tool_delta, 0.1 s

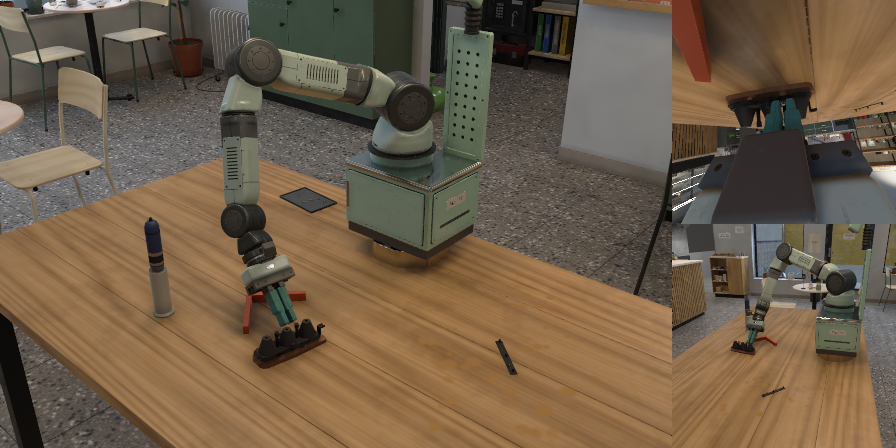R -113 837 1247, 40 74 -54, 80 0 60, 8. Camera 883, -1 45 89, 100 1 0

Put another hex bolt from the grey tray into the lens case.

R499510468501502492501
